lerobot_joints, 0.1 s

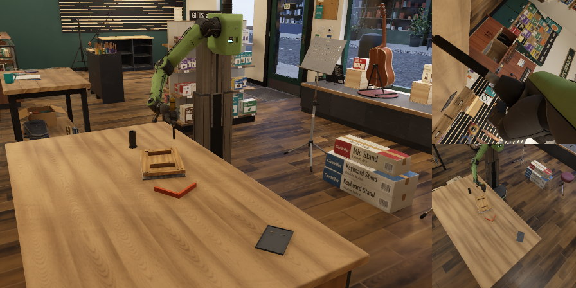R joints -11 49 55 47 -42, 460 -565 220, 88 -47 -5, 46 89 -3, 0, tips 35 65 102, 20 39 66, 5 38 66, -10 36 60. Torso joints 853. Base. Camera 2133 -1274 750, -81 47 -34, 50 87 1
{"j1.pos": -11.5, "j2.pos": 48.9, "j3.pos": 55.1, "j4.pos": 47.3, "j5.pos": -42.2, "grip.pos": 0, "thumb_x.pos": 35.0, "thumb_y.pos": 64.6, "thumb_z.pos": 102.2, "index_x.pos": 20.2, "index_y.pos": 39.0, "index_z.pos": 66.0, "middle_x.pos": 5.4, "middle_y.pos": 38.0, "middle_z.pos": 65.6, "ring_x.pos": -9.7, "ring_y.pos": 35.7, "ring_z.pos": 59.5, "t1.pos": 852.7, "forward.pos": 0.0, "left.pos": 0.0, "turn_left.pos": 0.0}

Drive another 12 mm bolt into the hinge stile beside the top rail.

{"j1.pos": -11.7, "j2.pos": 49.1, "j3.pos": 55.5, "j4.pos": 46.9, "j5.pos": -41.8, "grip.pos": 0, "thumb_x.pos": 34.7, "thumb_y.pos": 65.4, "thumb_z.pos": 101.7, "index_x.pos": 21.2, "index_y.pos": 46.9, "index_z.pos": 57.9, "middle_x.pos": 6.1, "middle_y.pos": 46.0, "middle_z.pos": 59.7, "ring_x.pos": -10.8, "ring_y.pos": 43.6, "ring_z.pos": 54.3, "t1.pos": 852.8, "forward.pos": -14.0, "left.pos": 0.0, "turn_left.pos": 0.0}
